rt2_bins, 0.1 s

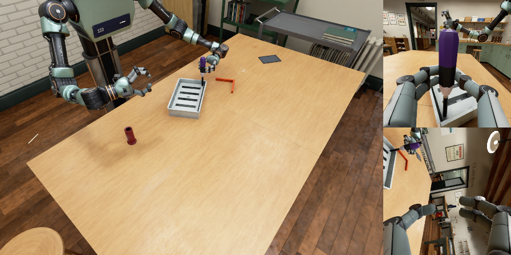R 583 -155 364, 35 94 4, 11 -8 99, 40, tips 0 -29 129, 12 28 131, -12 28 131. L 491 313 160, 12 -99 -5, -99 -12 -1, 24, tips 0 21 145, 12 -21 146, -12 -21 146. Base. Camera 1213 -624 877, -46 52 -72, 76 65 -1

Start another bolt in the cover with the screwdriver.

0 128 128 128 128 128 128 173 128 128 128 128 128 128 128 128 128 128 128 129 128 128 128 235 128 128 128 128 128 128 128 128 128 128 128 128
